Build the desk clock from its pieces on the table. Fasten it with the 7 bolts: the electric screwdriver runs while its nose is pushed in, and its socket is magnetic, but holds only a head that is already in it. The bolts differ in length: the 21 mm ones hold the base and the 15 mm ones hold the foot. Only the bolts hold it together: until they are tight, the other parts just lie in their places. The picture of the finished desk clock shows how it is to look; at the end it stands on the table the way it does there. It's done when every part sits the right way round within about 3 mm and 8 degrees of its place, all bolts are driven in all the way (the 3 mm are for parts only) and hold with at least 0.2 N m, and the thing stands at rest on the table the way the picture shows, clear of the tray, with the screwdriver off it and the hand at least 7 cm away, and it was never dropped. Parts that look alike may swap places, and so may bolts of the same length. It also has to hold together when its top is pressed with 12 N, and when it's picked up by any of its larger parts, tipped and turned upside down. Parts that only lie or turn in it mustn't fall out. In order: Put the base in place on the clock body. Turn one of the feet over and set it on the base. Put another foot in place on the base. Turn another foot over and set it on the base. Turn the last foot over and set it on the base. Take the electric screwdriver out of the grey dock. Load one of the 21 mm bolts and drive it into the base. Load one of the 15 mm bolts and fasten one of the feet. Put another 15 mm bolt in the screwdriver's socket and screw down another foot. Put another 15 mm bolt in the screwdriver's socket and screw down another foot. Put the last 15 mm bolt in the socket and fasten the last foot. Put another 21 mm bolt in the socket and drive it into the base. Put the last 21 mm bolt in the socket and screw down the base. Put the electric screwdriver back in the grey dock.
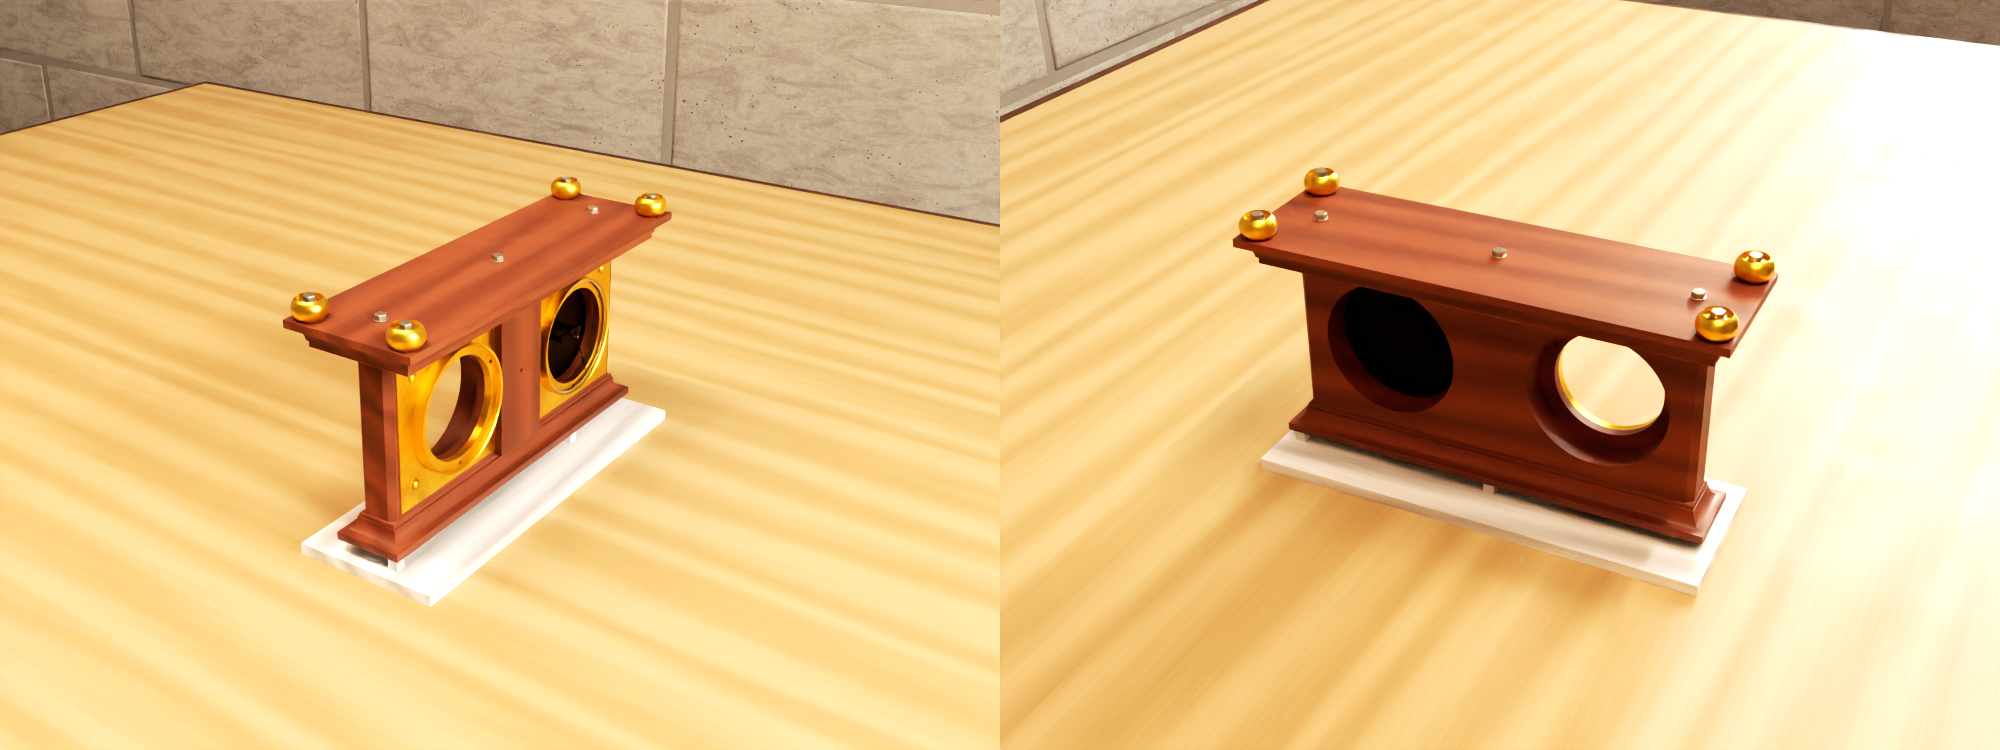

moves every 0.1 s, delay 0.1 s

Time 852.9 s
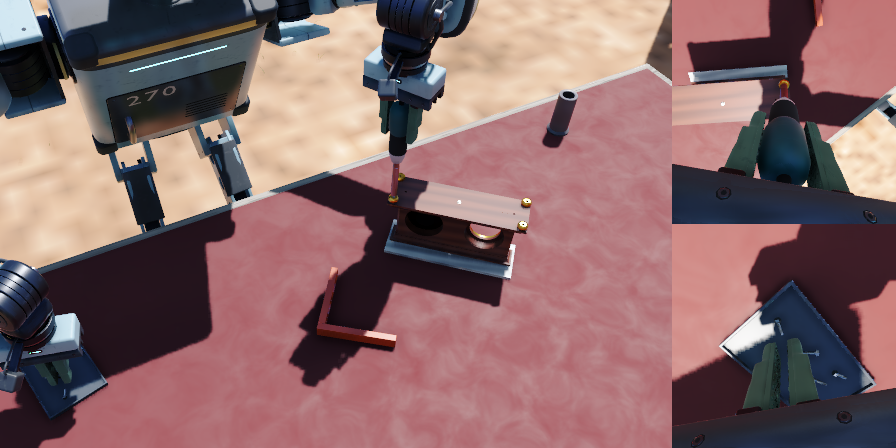C549 R394737379500600500402500480009e325677415 L525675450500600499417501556034e556641518

hold
hold
hold
Le503555475
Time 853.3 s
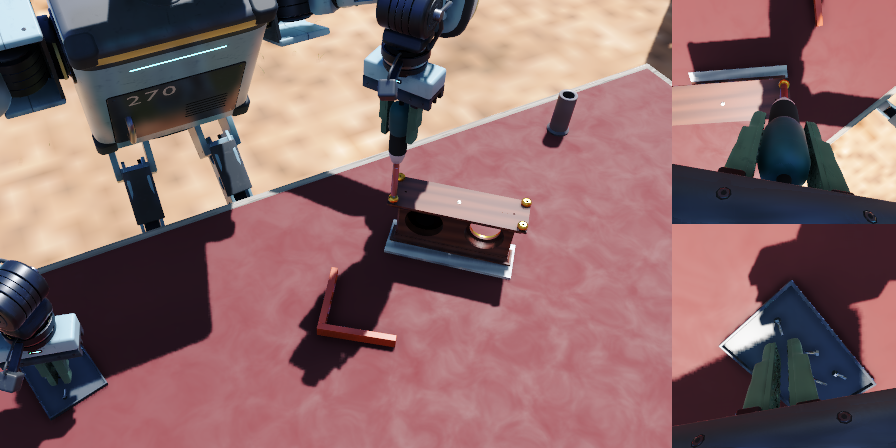C549 R394737379500600500402500480009e325677415 L524675450501600499417501556034e556641518

Re501497499
Le501534485
R501498499500500500500e501495500
L499502501
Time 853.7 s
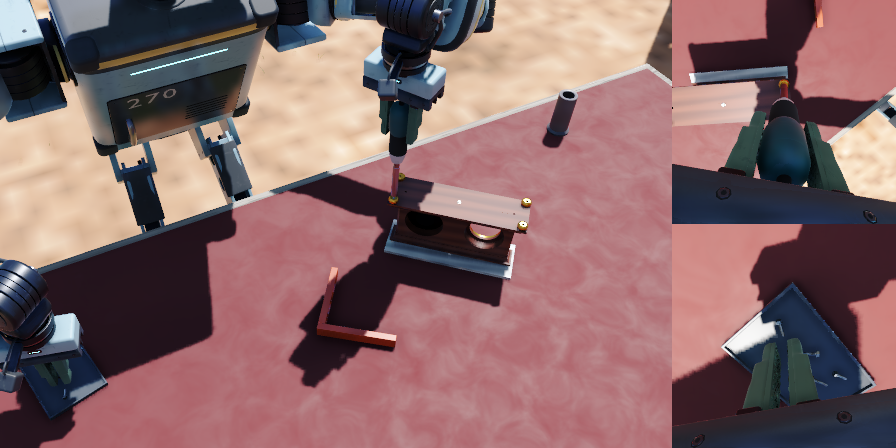C549 R394738379500600500402500480009e325677414 L525676450500600499417501555034e556654512

L498500499
L499503498e500497500
Re500500500
L501502499e500494504
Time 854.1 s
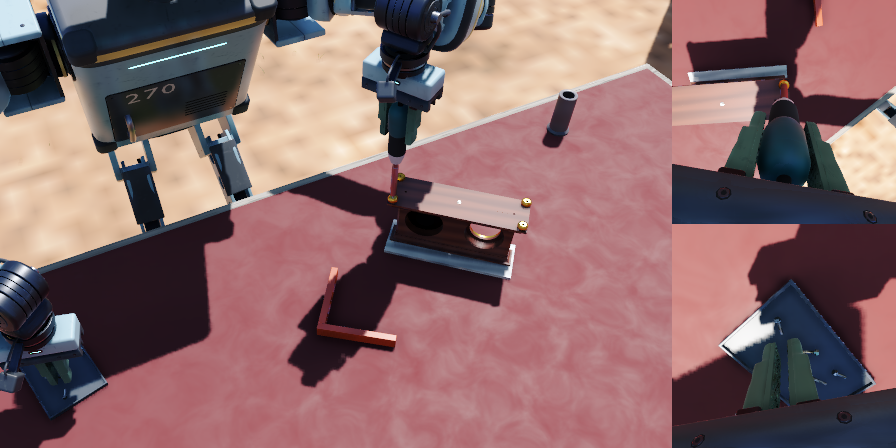C549 R394737378500600500402500480009e326676415 L524675450501600499417501555034e556653512

Re499503500 L502501500
hold
L500501501e501494504
Re500501500 L500501502
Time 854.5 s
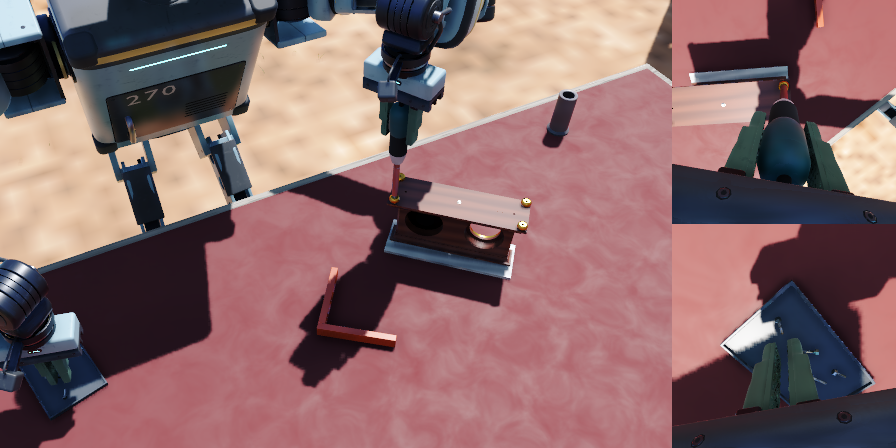C549 R394737379500600500402500480009e326676414 L525676450501600499417501555034e556650514

Le500494504
L499501502
L498500501e499491502
L498502499
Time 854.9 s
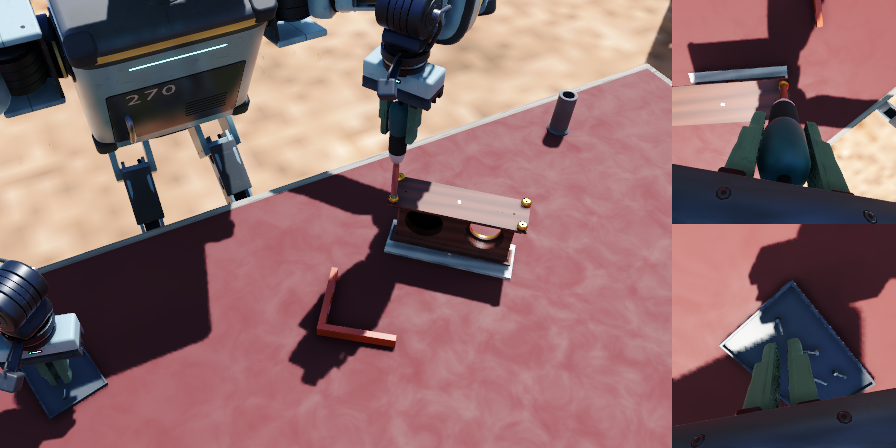C549 R394737379500600500402500480009e326676414 L524676450501600498417502555034e557648515

Le498493501
L500501498
hold
L501500500
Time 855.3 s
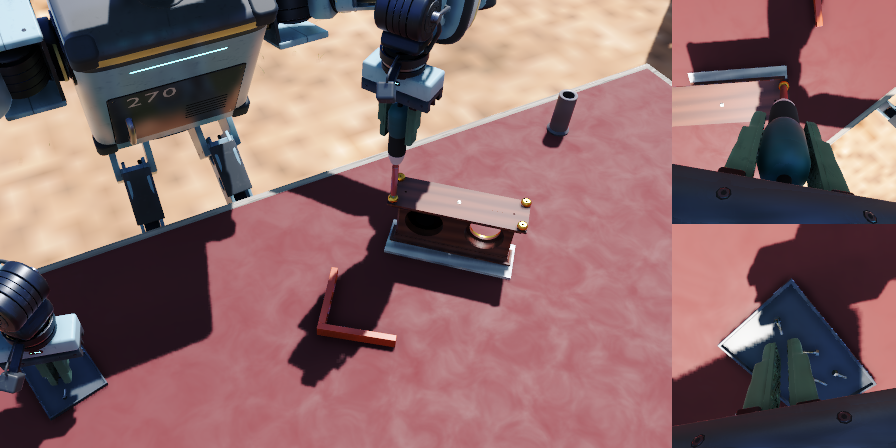C549 R394737379500600500402500479009e326677414 L524676450501600499417501555034e556646516

Le501497503
hold
hold
hold
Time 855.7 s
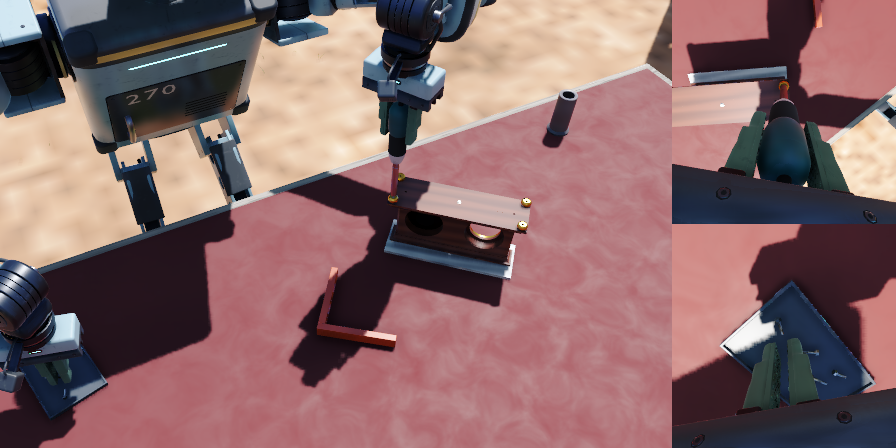C549 R394737379500600500402500480009e326676414 L524676450500600499417501556034e556645516

hold
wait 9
L500501501
hold
L500501500
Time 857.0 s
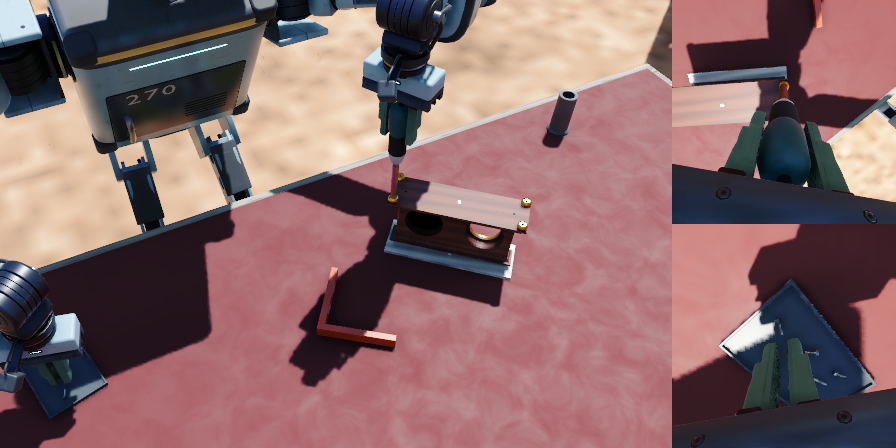C549 R394737379500600500402500479009e326676414 L524676450500600499417501556034e556645516

L500501499
L501501498501500500500
L501501499e499496502
L501501501
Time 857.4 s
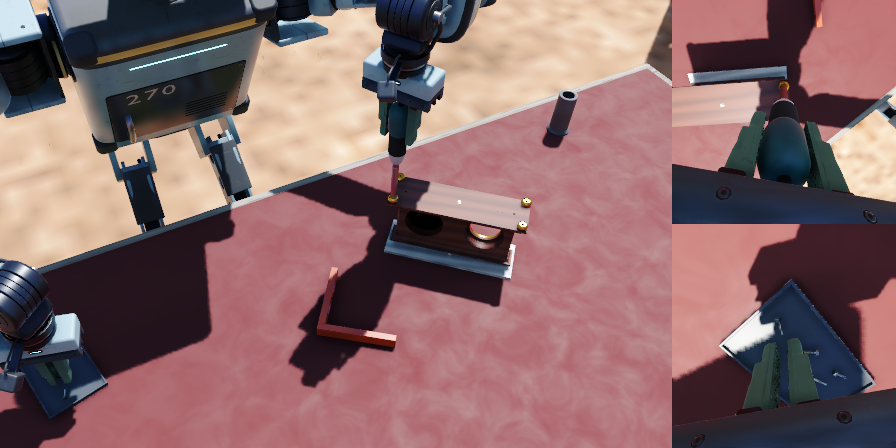C549 R394737379500600500402500479009e326676414 L524675450500600499417501556034e556645516

Le500494505
L501501502
L500501502
L499501501
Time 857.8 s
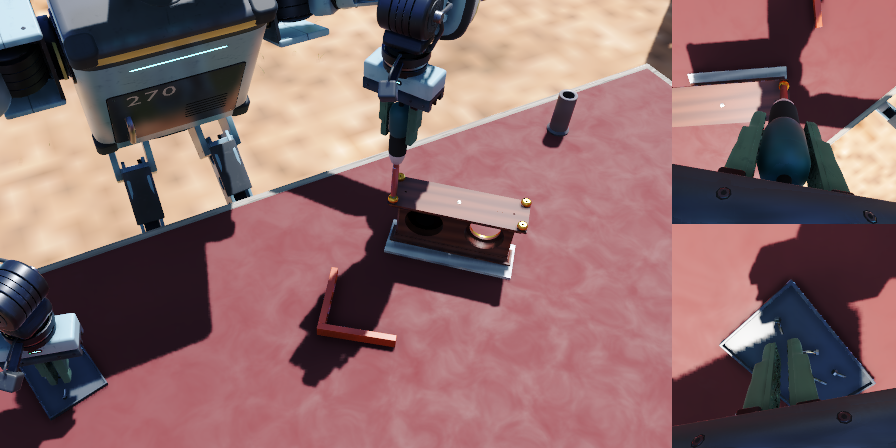C549 R394737379500600500402500480009e326676414 L524676450500600499417501556034e556643518

L499501500
L499501499
hold
L500501499
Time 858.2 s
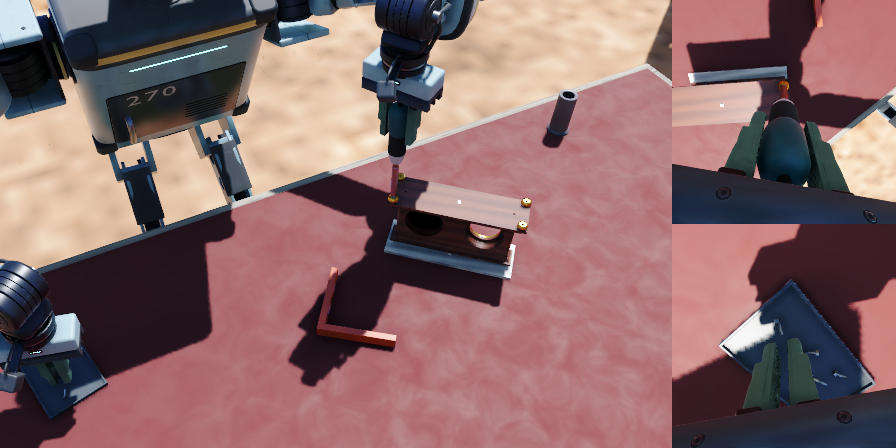C549 R394737379500600500402500479009e326676414 L524676450501600499417501555034e556642517

hold
hold
L501501501
hold
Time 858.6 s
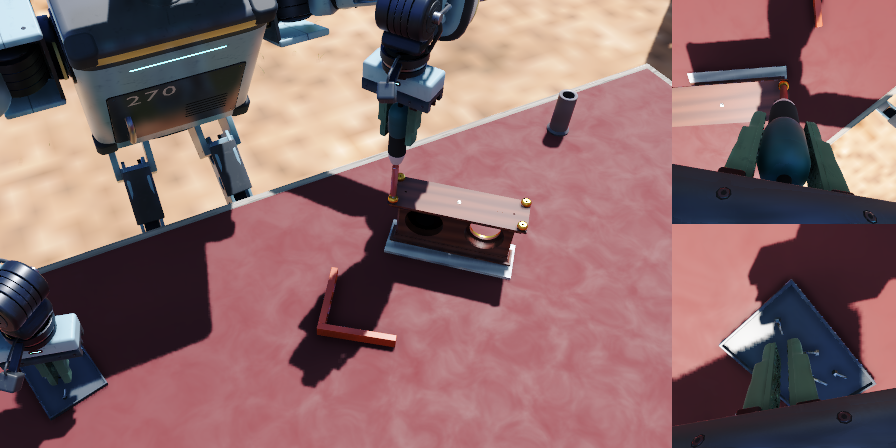C549 R394737379500600500402500479009e326676414 L524676450500600499417501555034e556642517

hold
hold
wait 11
L500503500
hold
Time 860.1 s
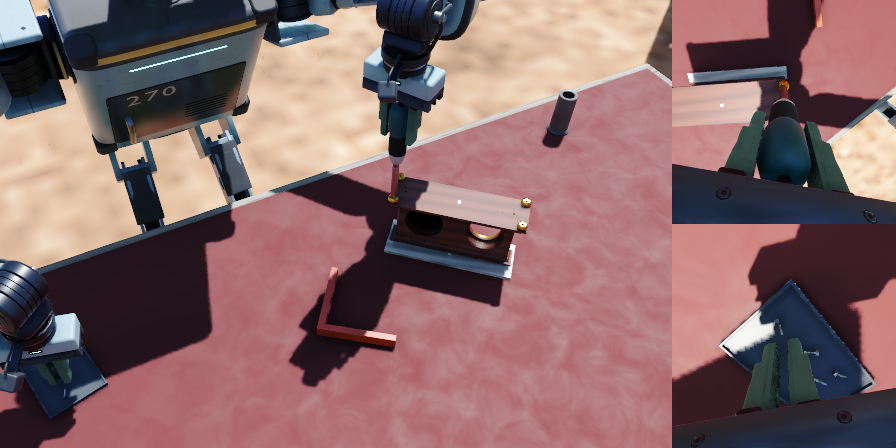C549 R394737379500600500402500479009e326676414 L524676450500600499417501556034e556643517

L500503501
L500503501
hold
L501503501
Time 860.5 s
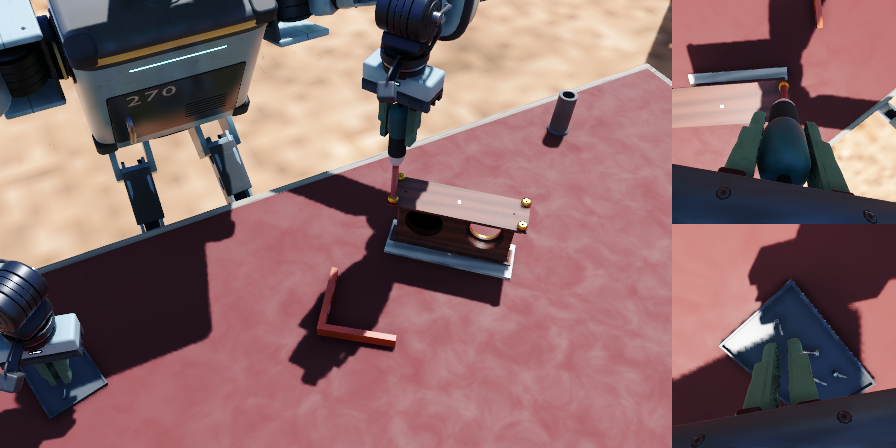C549 R394737379500600500402500479009e326676414 L524676450500600498417501556034e556643517

L501504501
hold
hold
L500504501
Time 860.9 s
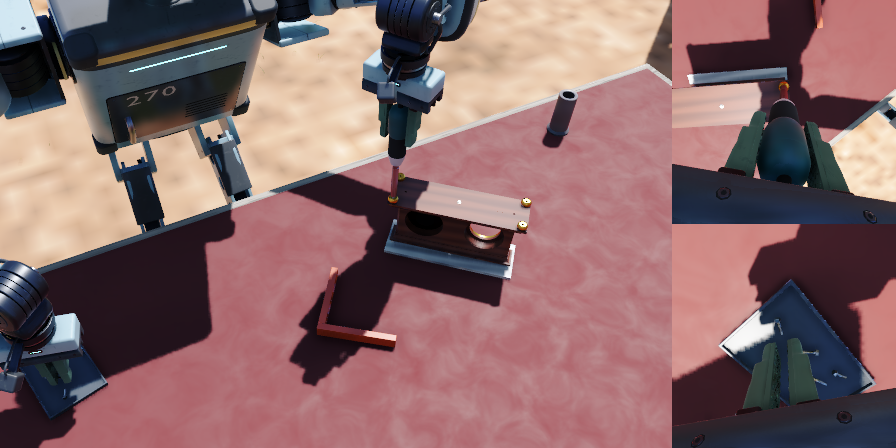C549 R394737379500600500402500479009e326676414 L524676450500600498417501556034e556643518

hold
hold
hold
L501504501
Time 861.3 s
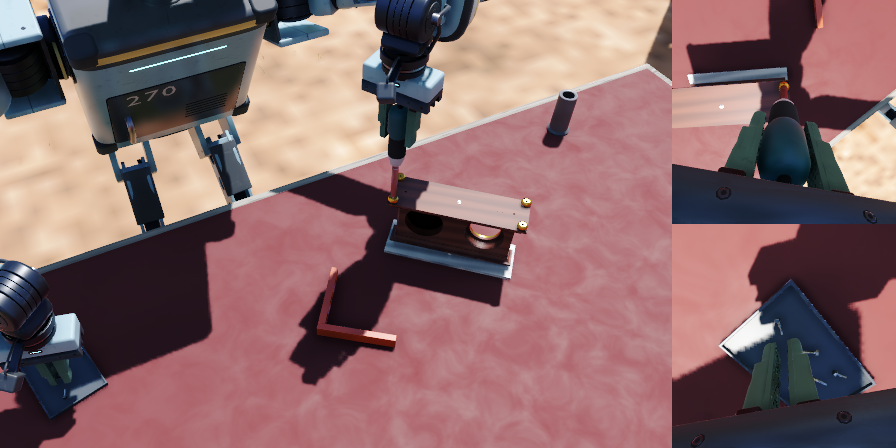C549 R394737379500600500402500479009e326676414 L524677450501600498417502556034e556643518

hold
hold
hold
hold
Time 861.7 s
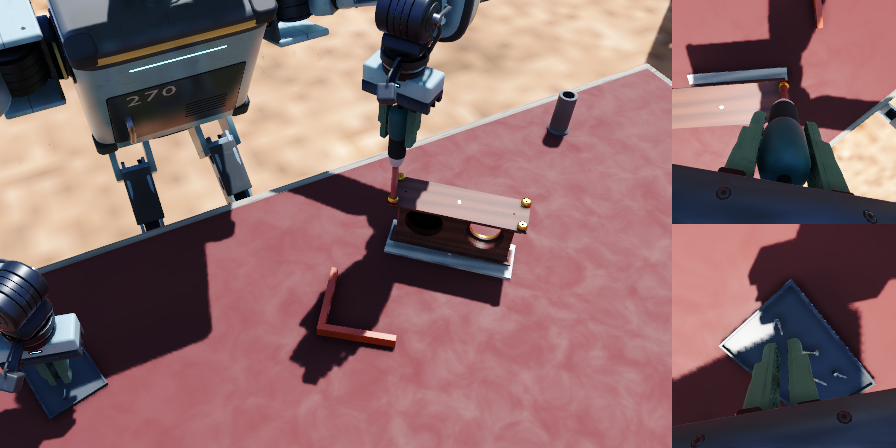C549 R394737379500600500402500479009e326676414 L524677450500600498417501556034e556643518

hold
hold
hold
hold
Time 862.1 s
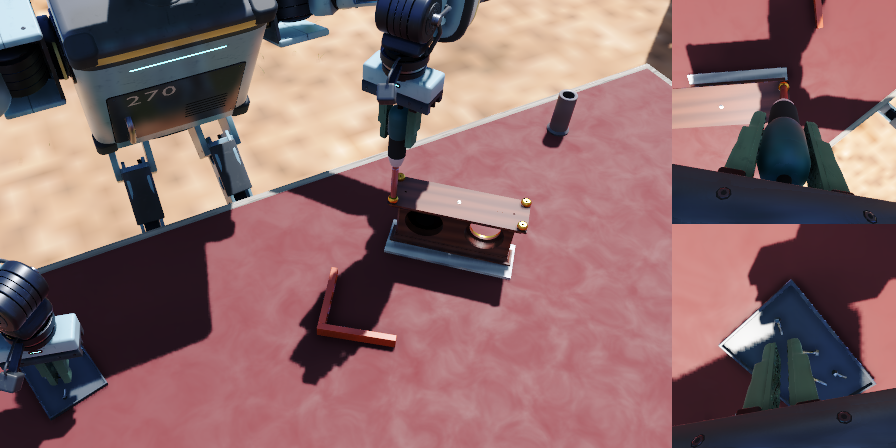C549 R394737379500600500402500479009e326676414 L524677450500600498417501556034e556643518

L501504501e502550478
Re500500500
Le501530487
hold
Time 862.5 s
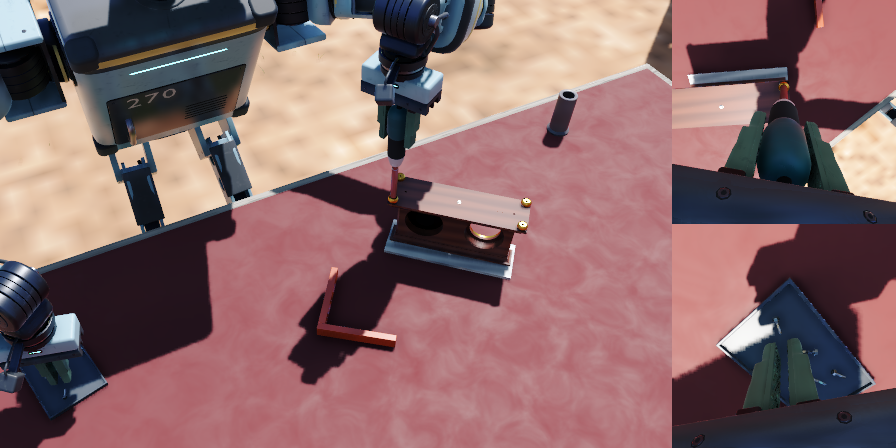C549 R394737378500600500402500480009e325677414 L524677450501600498417502556034e557653513

hold
L500502501
hold
L501504500
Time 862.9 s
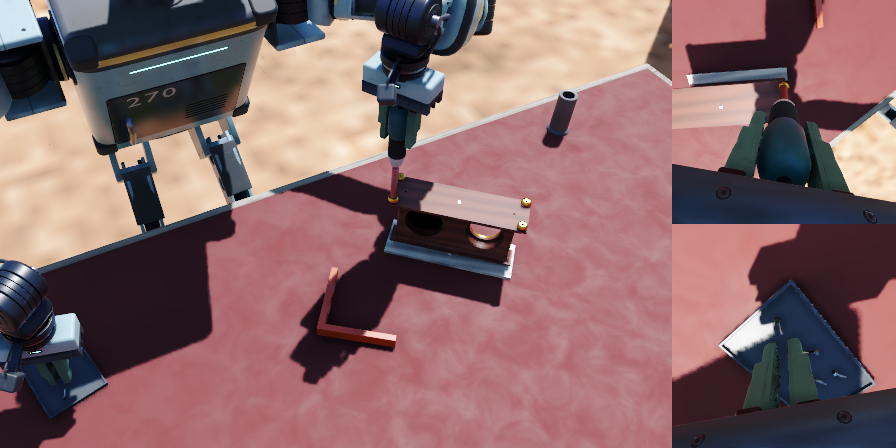C549 R394737379500600500402500479009e326677414 L524677450500600498417501556034e557656512

hold
R500501499500499500500
R501502497500498500500 L500504501
R501504496500497500500
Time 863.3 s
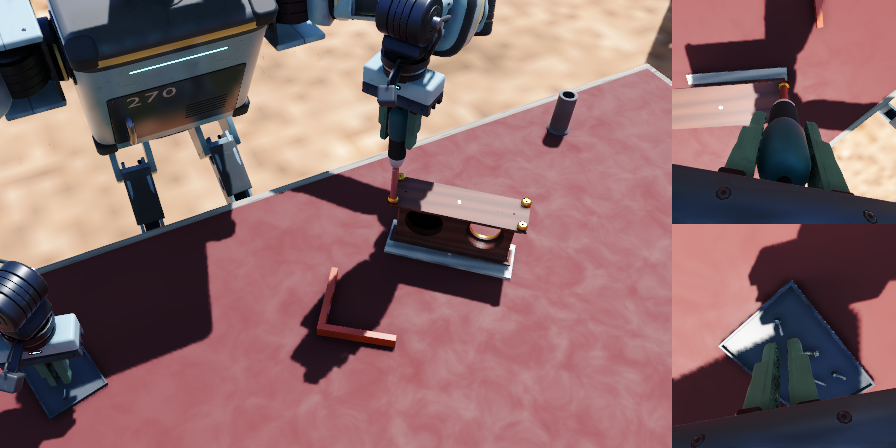C549 R394737378500600500402500478009e326677414 L524678450500600498417501556034e557656512

R501504497500496500500
R501504497500496500500
R501505497500497500500
R501506497500498500500 L501504501
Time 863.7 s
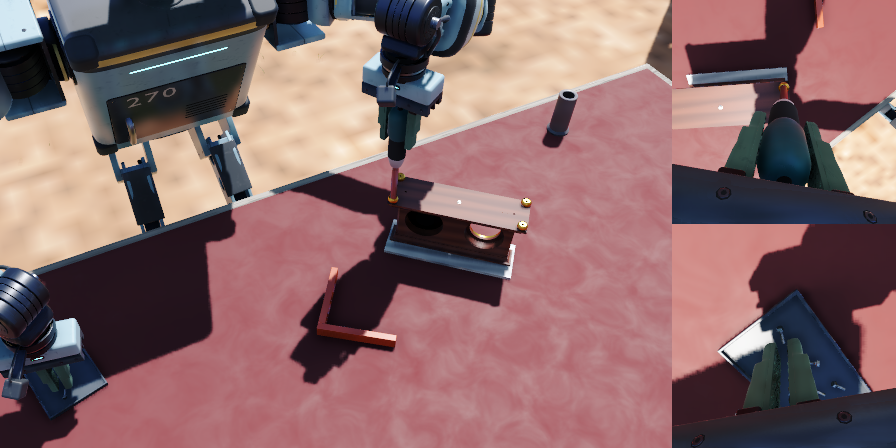C549 R394739377500600500404500473009e327678414 L524678450501600498417501556034e557656512

R501505498
R500505499
R500504500
R500503500 L500504500
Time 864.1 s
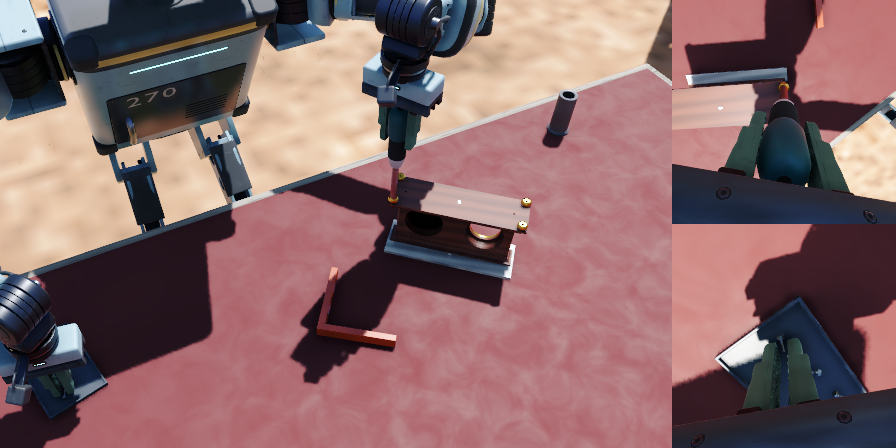C549 R394742376500600500404500472009e327679414 L524678450500600498417501556034e557656512

R501502500
R500503500 L501504501
R500503500
R500502500
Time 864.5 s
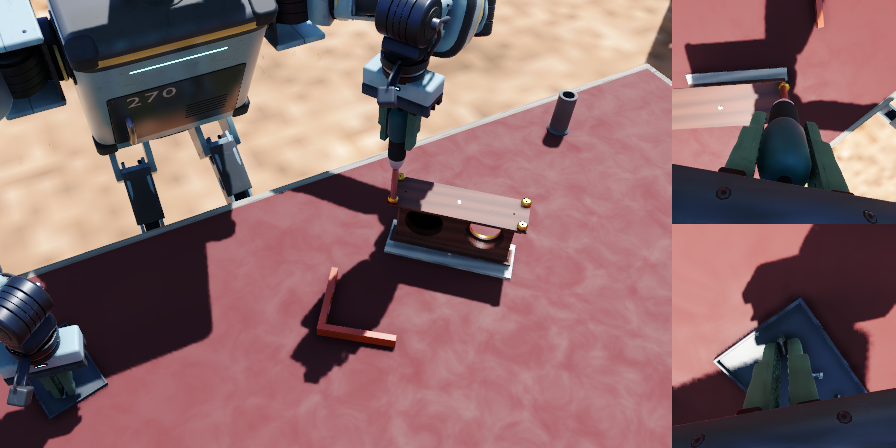C549 R394742376500600500404500472008e327679414 L524678450500600498416501555034e557656512

R500500500
hold
hold
hold
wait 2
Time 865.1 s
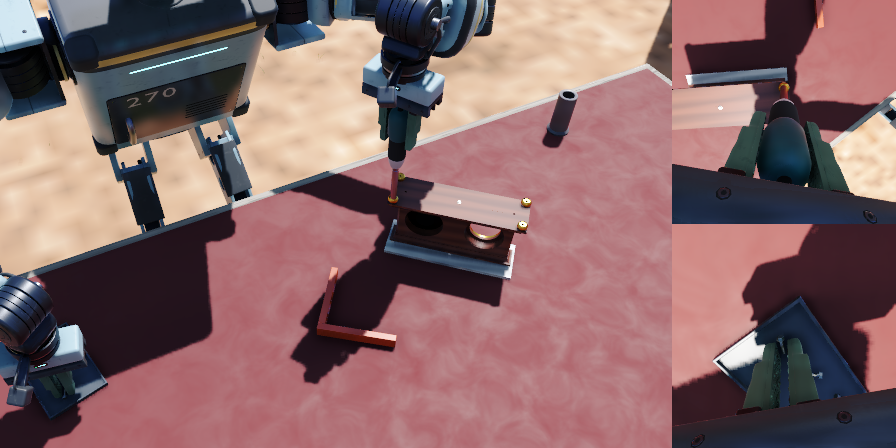C549 R394742376500600500404500472009e327679414 L524678450500600498417501555034e557656512

R500500499500500500491
hold
hold
hold
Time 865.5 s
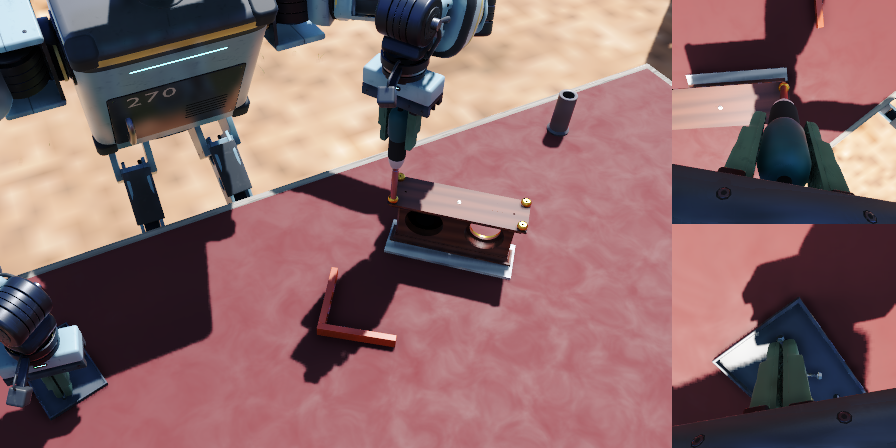C549 R394742376500600500404500472001e327679414 L524678450500600498417501555034e557656512

hold
hold
hold
hold
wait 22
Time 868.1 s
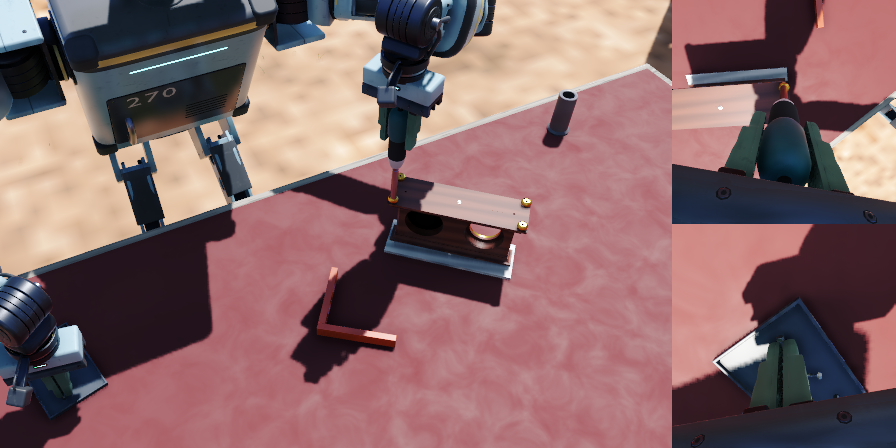C549 R394742376500600500404500472002e327679414 L524678450500600498417501556034e557656512

hold
hold
hold
hold
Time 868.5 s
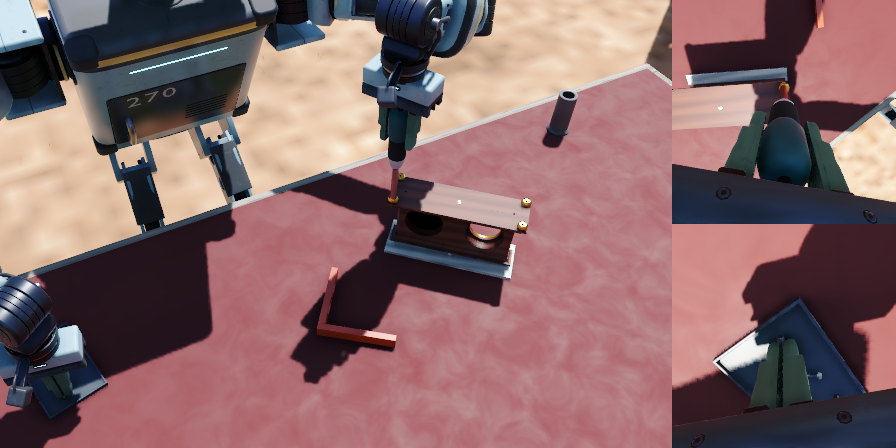C549 R394742376500600500404500472002e327679414 L524678450500600498417501556034e557656512

hold
hold
hold
hold
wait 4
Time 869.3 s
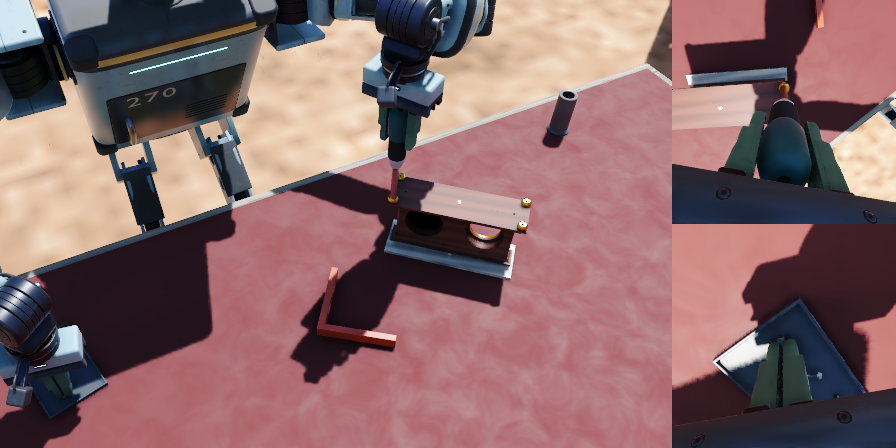C549 R394742376500600500404500472002e327679414 L524678450500600498417501556034e557656512

hold
L500502500501497500500
R501499500 L500500500501494500500e499494501
R500495500 L500496500
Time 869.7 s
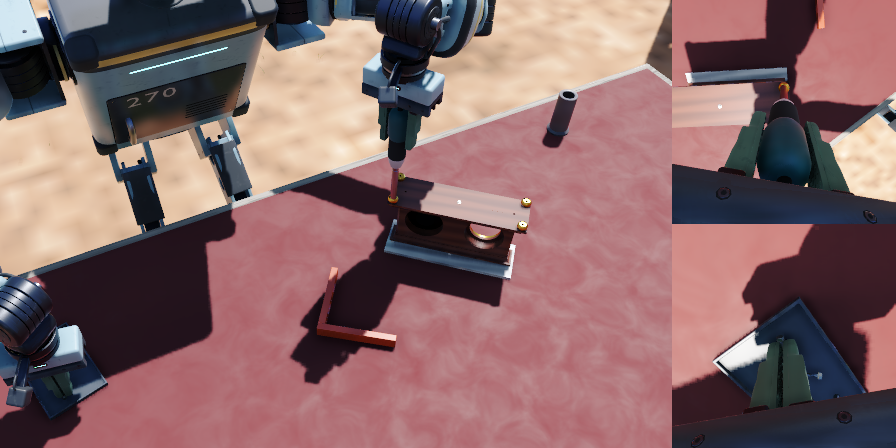C549 R394742376500600500404500472002e327679414 L524678450500600498415501553034e557656512

R501490500500499500500 L500492501e499488502
R506483503501497498500e499497499 L500483501e497480502
R513477506502493495500 L498471499e494470501
R522479511504488491500 L489470489e487465492
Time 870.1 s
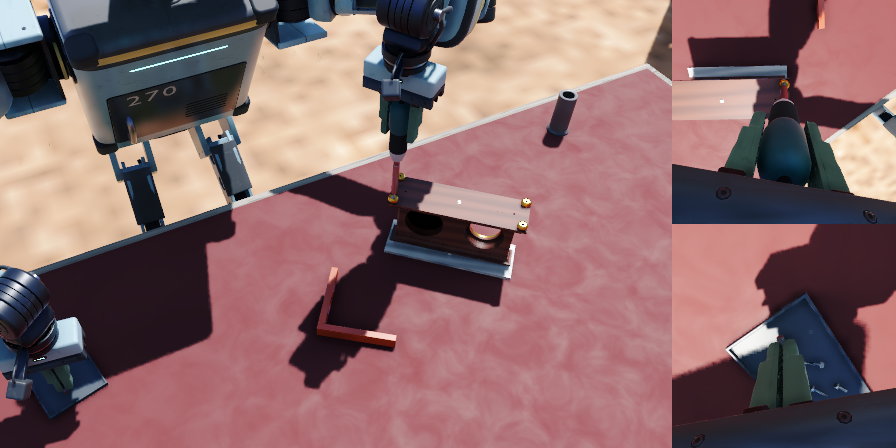C549 R396737377502600501405503469002e327677414 L524673450500600500414500551034e556650513

R533482513504484487500 L480472477500499500500e480460484
R538489515504481485500 L474484470500496500500e477468476
R541491516504481484500 L470493466499493500500
R541493518503482483500 L470501466500488500500
